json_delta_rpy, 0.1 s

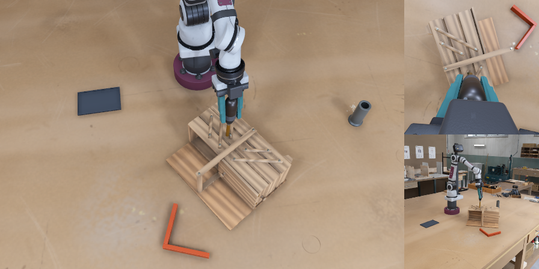R 355 51 243, 21 3 -98, 20 -98 1, 33. Camera 879 -82 1090, -49 5 -87, 13 99 -1

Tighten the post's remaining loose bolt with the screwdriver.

{"arm": {"grip": 0.00}}
